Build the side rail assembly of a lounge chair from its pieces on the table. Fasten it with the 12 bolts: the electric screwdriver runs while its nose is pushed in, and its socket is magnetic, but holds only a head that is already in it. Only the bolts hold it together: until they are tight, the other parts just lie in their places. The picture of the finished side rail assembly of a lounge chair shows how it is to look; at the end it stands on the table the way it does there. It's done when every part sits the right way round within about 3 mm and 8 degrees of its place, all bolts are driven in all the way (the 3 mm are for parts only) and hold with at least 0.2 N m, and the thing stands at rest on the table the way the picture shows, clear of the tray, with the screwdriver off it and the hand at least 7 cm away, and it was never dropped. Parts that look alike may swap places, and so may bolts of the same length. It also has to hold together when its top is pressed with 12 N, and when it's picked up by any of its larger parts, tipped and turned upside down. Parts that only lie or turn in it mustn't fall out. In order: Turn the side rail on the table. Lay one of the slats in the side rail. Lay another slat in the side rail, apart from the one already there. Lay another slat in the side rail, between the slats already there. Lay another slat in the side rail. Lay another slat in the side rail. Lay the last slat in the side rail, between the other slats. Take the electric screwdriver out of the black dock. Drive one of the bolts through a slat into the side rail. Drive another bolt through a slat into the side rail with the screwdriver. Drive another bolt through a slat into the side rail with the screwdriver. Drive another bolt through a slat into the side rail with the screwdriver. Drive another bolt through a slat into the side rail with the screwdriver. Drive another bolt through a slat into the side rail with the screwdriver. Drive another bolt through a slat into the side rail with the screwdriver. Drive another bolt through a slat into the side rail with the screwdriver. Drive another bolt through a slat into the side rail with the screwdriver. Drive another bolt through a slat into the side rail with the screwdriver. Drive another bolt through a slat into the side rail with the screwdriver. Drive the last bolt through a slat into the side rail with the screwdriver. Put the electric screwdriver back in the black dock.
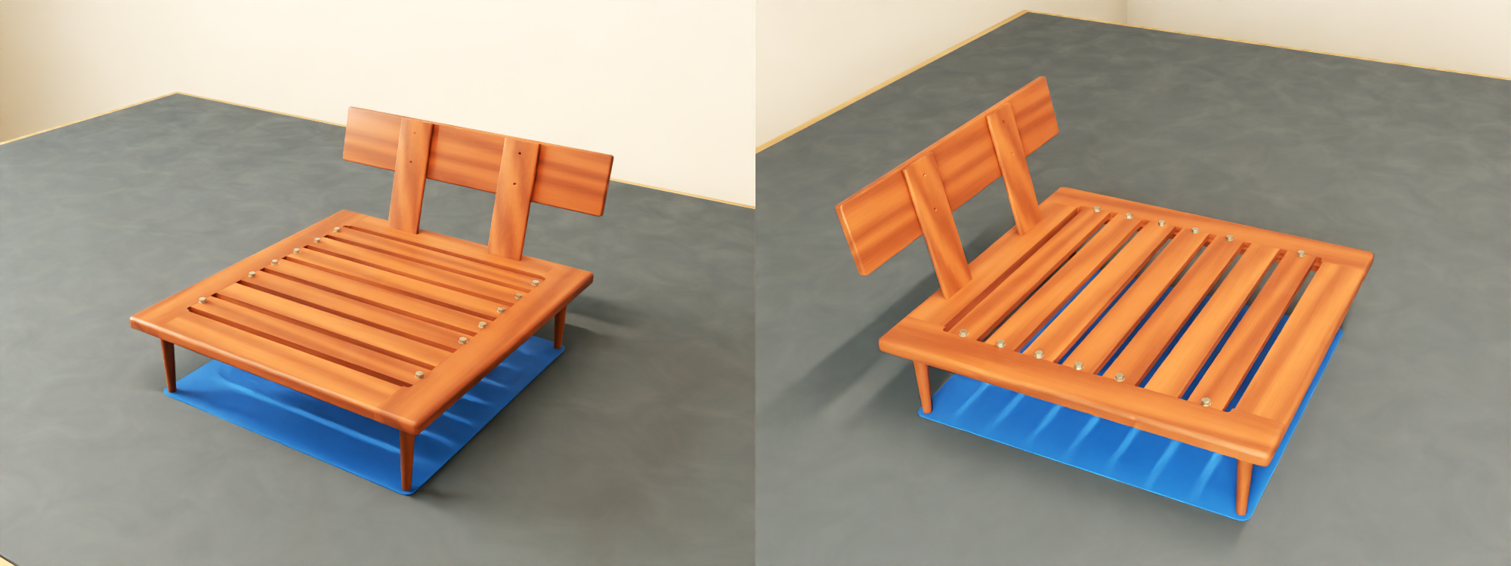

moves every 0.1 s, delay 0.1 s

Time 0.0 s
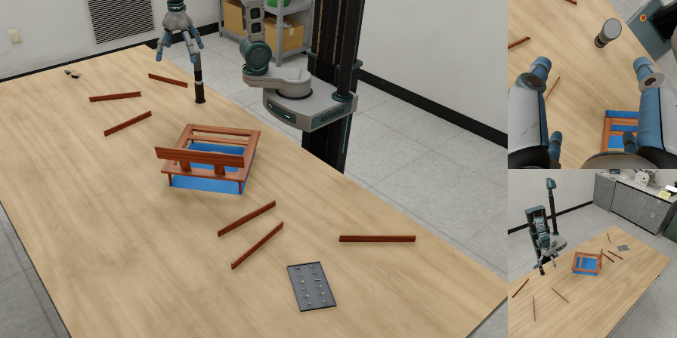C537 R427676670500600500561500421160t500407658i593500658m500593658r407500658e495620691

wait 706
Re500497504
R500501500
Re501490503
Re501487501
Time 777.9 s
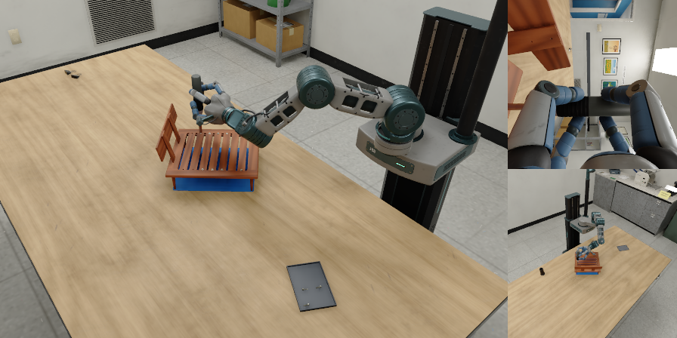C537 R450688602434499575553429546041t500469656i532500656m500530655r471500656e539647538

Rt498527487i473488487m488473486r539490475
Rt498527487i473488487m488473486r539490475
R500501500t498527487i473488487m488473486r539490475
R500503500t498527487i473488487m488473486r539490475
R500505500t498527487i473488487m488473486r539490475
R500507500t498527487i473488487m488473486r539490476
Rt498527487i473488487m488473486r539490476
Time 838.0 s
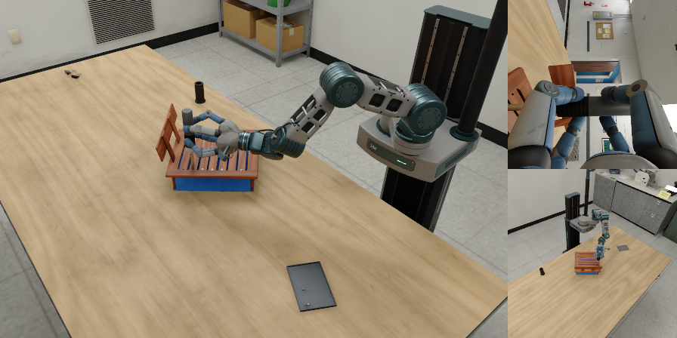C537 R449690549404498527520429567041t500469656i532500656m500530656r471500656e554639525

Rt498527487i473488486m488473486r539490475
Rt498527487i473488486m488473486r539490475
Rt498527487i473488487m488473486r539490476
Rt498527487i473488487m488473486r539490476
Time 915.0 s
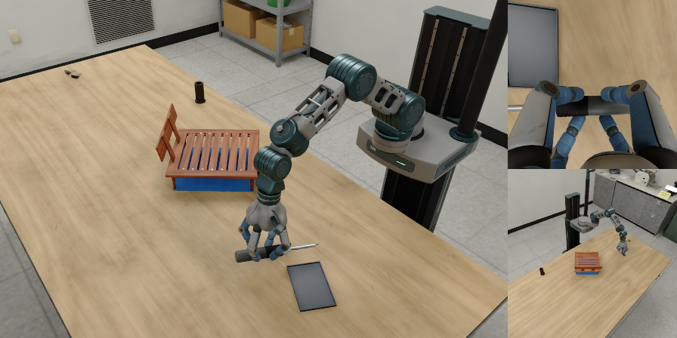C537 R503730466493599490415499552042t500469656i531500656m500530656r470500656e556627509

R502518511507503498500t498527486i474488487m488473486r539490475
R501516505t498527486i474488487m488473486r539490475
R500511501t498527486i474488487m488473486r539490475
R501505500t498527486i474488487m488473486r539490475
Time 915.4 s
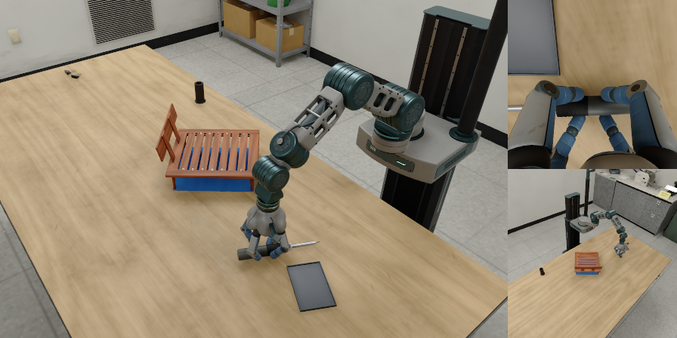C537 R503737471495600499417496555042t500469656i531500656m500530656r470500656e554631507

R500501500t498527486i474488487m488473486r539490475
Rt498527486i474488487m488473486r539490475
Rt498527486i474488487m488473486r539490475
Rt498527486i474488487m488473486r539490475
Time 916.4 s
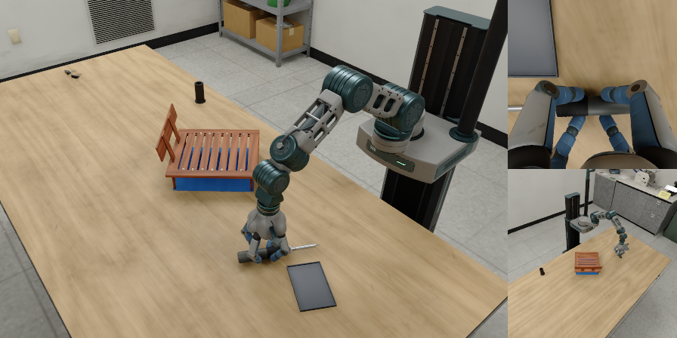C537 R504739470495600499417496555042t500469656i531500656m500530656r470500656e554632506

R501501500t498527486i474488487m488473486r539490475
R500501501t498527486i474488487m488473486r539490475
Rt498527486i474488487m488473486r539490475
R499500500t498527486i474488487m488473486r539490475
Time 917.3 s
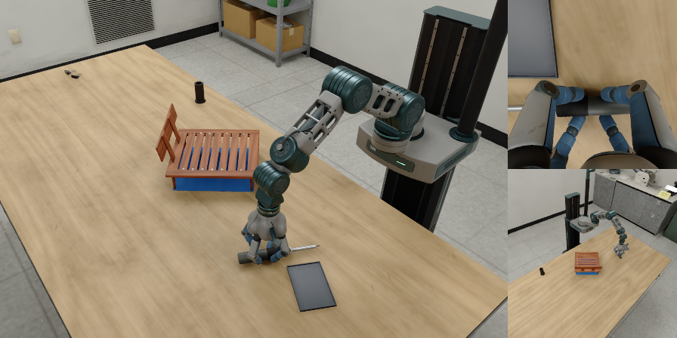C537 R504740471495600499417496555041t500469656i531500656m500530656r470500656e554632506

Rt498527486i474488487m488473486r539490475
Rt498527486i474488487m488473486r539490475
Rt498527486i474488487m488473486r539490475
Rt498527486i474488487m488473486r539490475
Rt498527486i474488487m488473486r539490475
Rt498527486i474488487m488473486r539490475
Rt498527486i474488487m488473486r539490475
Rt498527486i474488487m488473486r539490475
Rt498527486i474488487m488473486r539490475
Rt498527486i474488487m488473486r539490475
Rt498527486i474488487m488473486r539490475
Rt498527486i474488487m488473486r539490475
Rt498527486i474488487m488473486r539490475
Rt498527486i474488487m488473486r539490475
Rt498527486i474488487m488473486r539490475
Rt498527486i474488487m488473486r539490475
Rt498527486i474488487m488473486r539490475
Rt498527486i474488487m488473486r539490475
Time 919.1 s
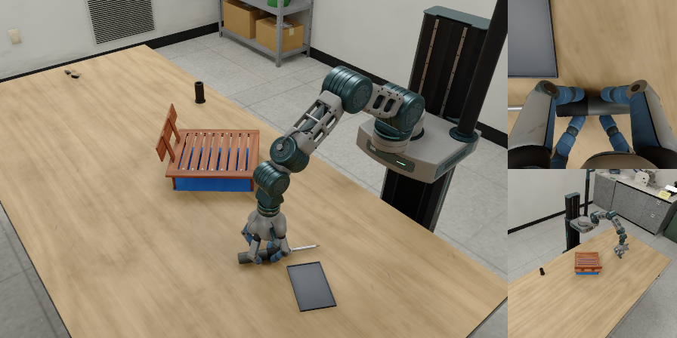C537 R504740471495600499417496555041t500469656i531500656m500530656r470500656e554632506

Rt499526487i475490488m491474487r538492476
R500500500t499513495i488497496m497487495r519497492
Rt500499500i501500500m500501500r499500500
Rt500498500i502500500m500502500r498500500
Rt500496500i504500500m500504500r496500500
Ri504500500m500504500
hold
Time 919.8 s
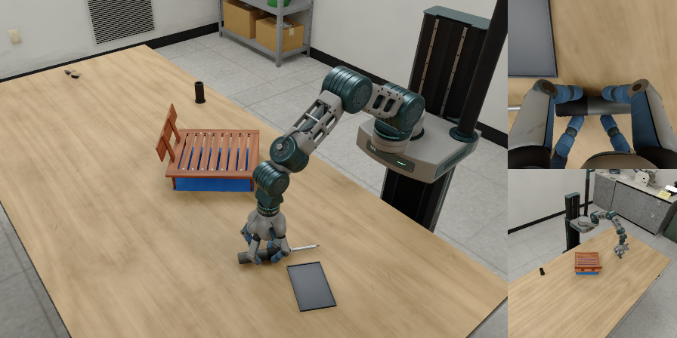C537 R504740471495600499417496555048t500465657i534500656m500533656r467500656e554632506

Rt500499500r498500500
Rr499500500
Rt500490501i509500501m500510501r488500501
Rt500489501i510500501m500511501r488500501
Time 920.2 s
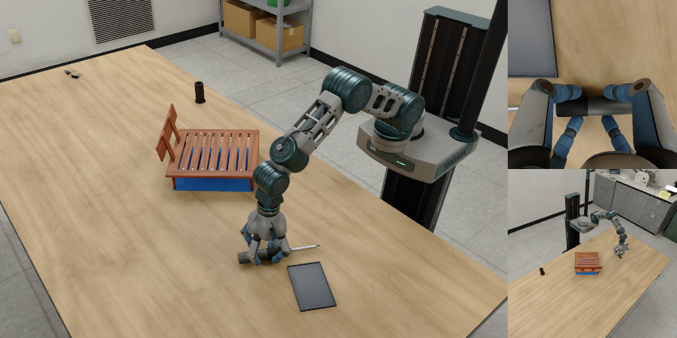C537 R504740471495600499417496555056t500462657i538500656m500537656r463500656e554632506

Rm500510501
Ri505500501m500506501
hold
Rt500499500
hold
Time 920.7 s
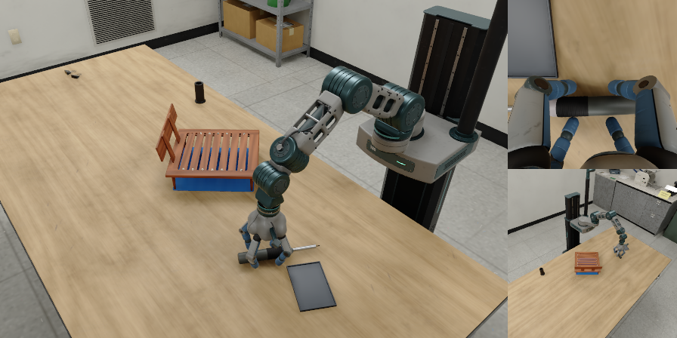C537 R504740470495600499417496555075t500453658i547500658m500547658r453500657e554632506

hold
hold
hold
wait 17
R500500500500500499500
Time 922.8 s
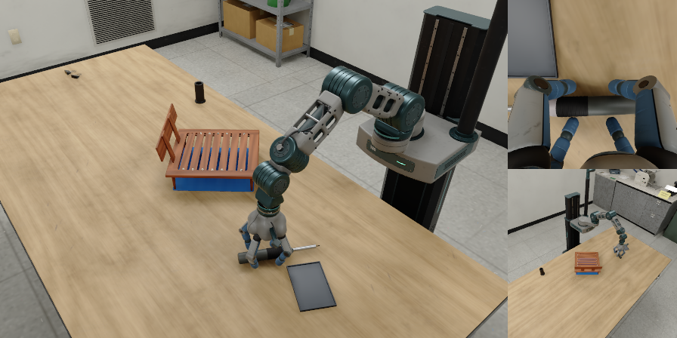C537 R504740471495600499417496555075t500453658i547500658m500547658r453500657e554632506

R501501500500500498500
R501502500501500497500
R500502500501500497500
R499502500500499497500
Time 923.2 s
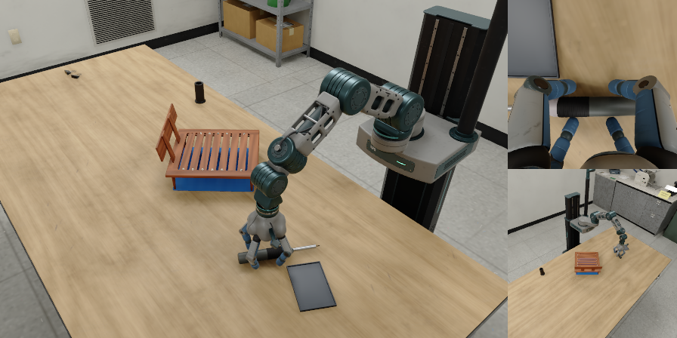C537 R504740470498600500417499555075t500453658i547500658m500547658r453500657e552634506

hold
hold
hold
Rt500505500i495500500m500495500r504500501
hold
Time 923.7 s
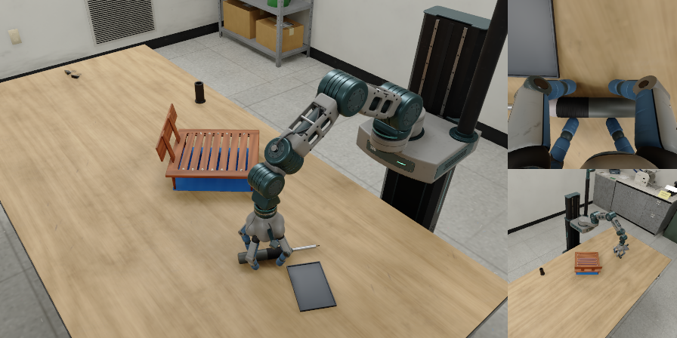C537 R504741471500600500416500554074t500453658i546500658m500546658r454500657e552635506

Rt500505500i495500500m500495500r504500500
Rt500505500i495500500m500495500r505500500
Rt500505500i495500500m500495500r506500500
Rt500505500i495500500m500495500
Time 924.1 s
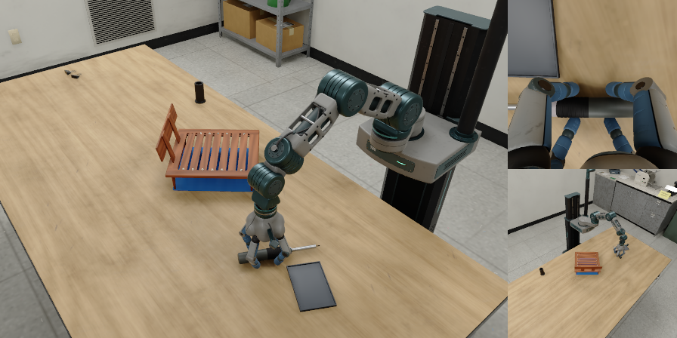C537 R504741471500600500416500554062t500460658i541500658m500541658r458500658e552635506

Rt500505500i495500500m500495500r505500500
Rt500505500i495500500m500495500r506500500
Rt500505500i495500500m500495500r506500500
Rt500505500i495500500m500495500r505500500
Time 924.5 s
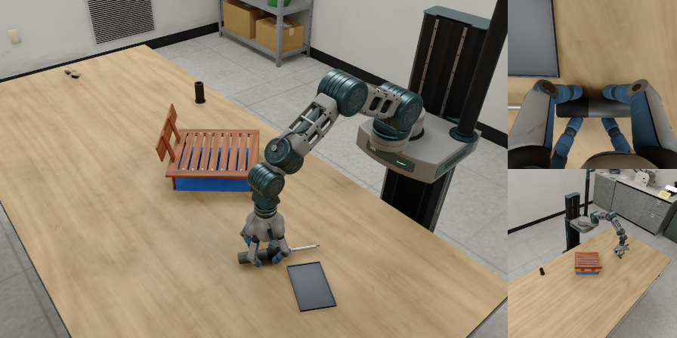C537 R504741471500600500416500554051t500466658i535500657m500535658r465500658e552635506

Rt500500499i498500500m500499500r501500500
Rt500504498i495500498m500495498r506500498
Rt500507497i491500496m500490496r511500496
hold
hold
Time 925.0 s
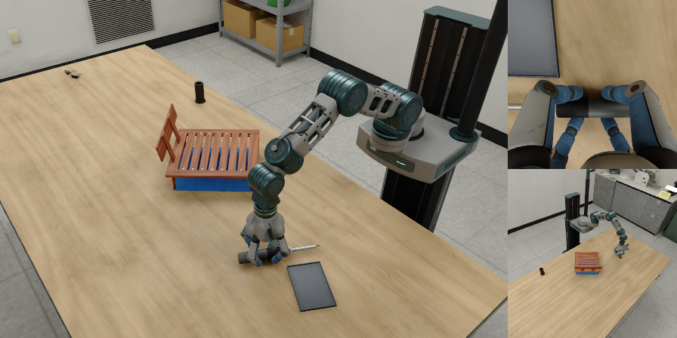C537 R504741471500600500416500554047t500467657i533500657m500533657r467500657e551635506

hold
Rt500512496i483500494m500482493r519500493
Rt500521491i469500485m500468484r533500484
Rt500528486i459500476m500458475r542500474
Rt500528486r542500474
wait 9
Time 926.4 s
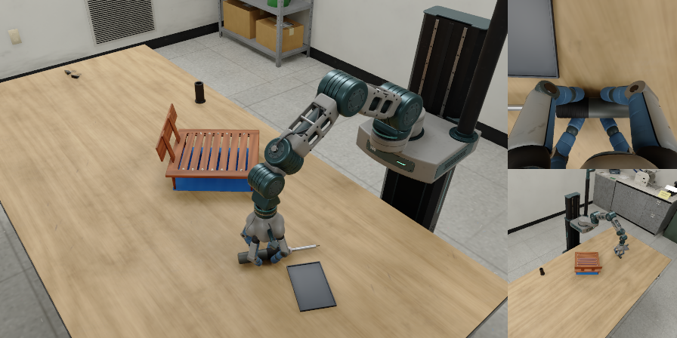C537 R504741471500600500416500554043t500469656i531500656m500531657r469500657e552635506

hold
hold
hold
hold
hold
hold
hold
Rt500526487
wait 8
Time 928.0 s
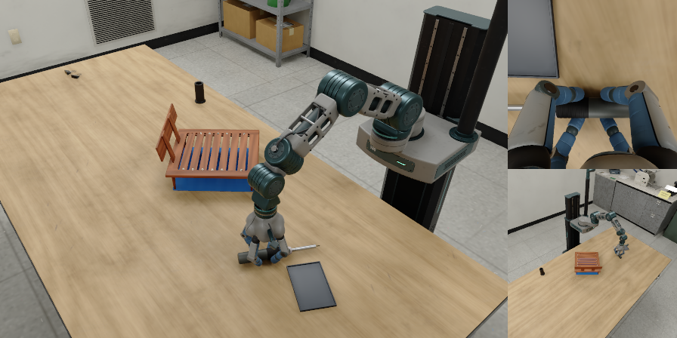C537 R504741471500600500416500554043t500469656i531500656m500531657r469500657e552635506

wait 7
Ri460500476
Rm499459475
Rm499459475
Rm499459475
Rm499459475
Rm499459475
Rm499459475
Rm499459475
Rm499459475
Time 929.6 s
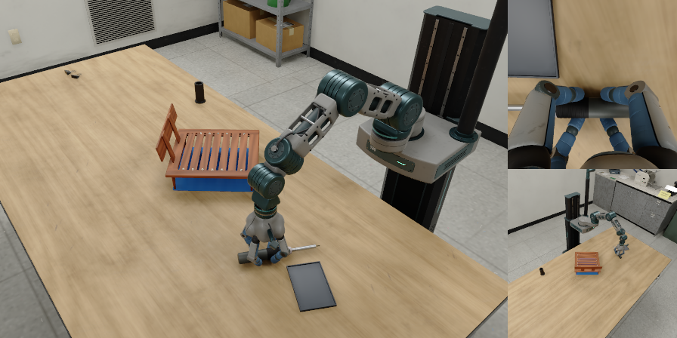C537 R504741471500600500416500554043t500469656i531500657m500531657r469500657e552635506

Rm499459475
Rm499459475
Rm499459475
Rm499459475r542500474
Rm499459475
Rm499459475
Rm499459475
Rm499459475
Rm499459475
Rm499459475
Rt500526488m499459475
Rm499459475
Rm499459475
Rm499459475
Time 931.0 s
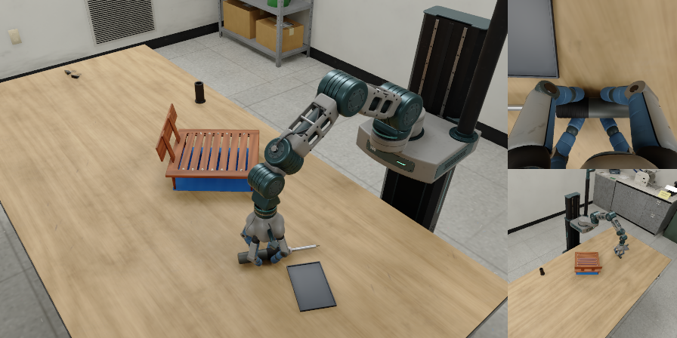C537 R504741471500600500416500554043t500469656i531500657m500531657r469500657e552635506

Rm499459475
Rm499459475
R500493500m499459475
R499484501500501500500m499459475
R491477505500503503500m499459475
R480477511500507506500m499459475
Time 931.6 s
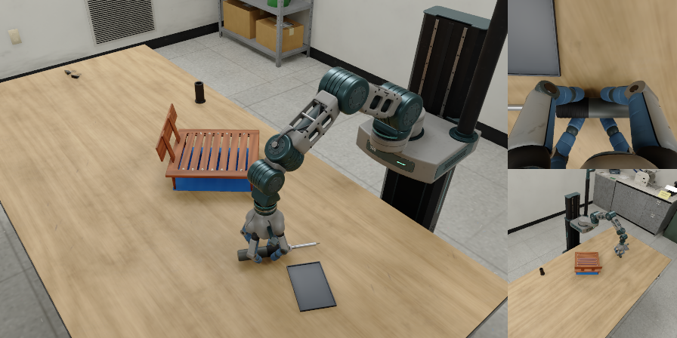C537 R504737471499600500417500555043t500469656i531500657m500531657r469500657e552633507

R468480519500510509500m499459475
R459483526500513511500m499459475
R457484530500514513500m499459475
R459483532500514514500m499459475
